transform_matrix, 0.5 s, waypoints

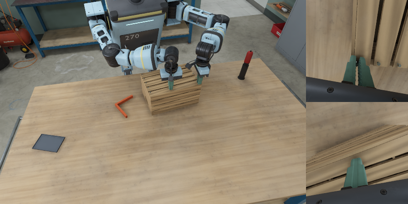R 541 58 172, 0 0 -100, -15 -99 0, 0. L 552 228 173, 1 0 -100, -99 16 -1, 7. Base. Camera 1310 -250 931, -66 17 -73, 30 95 -4
right matrix: 0.988 -0.152 0.003 0.541 -0.152 -0.988 0.002 0.058 0.003 -0.002 -1.000 0.172; gripper: 0.000
left matrix: -0.157 -0.988 0.006 0.552 -0.988 0.157 -0.004 0.228 0.003 -0.006 -1.000 0.173; gripper: 0.007
base: 0.000 0.000 0.000

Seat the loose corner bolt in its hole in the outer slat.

right matrix: 0.988 -0.151 -0.007 0.541 -0.151 -0.988 -0.005 0.057 -0.006 0.005 -1.000 0.157
left matrix: -0.157 -0.988 0.002 0.553 -0.988 0.157 -0.003 0.229 0.003 -0.002 -1.000 0.174; gripper: 0.000
